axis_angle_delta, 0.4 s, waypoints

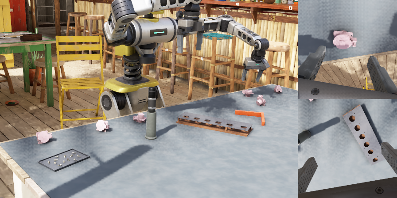R 390 -105 333, 0 0 -100, 0 100 0, 110. L 345 484 106, -29 17 -94, -59 -81 4, 72. Base. Camera 1397 -1352 589, -67 68 -29, 70 71 2

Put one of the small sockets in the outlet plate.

right position: 0.0 0.0 0.0
left position: -2.3 2.1 -7.1; rotation: 0.27 -0.15 0.95 7.3
base: 0.0 0.0 0.0
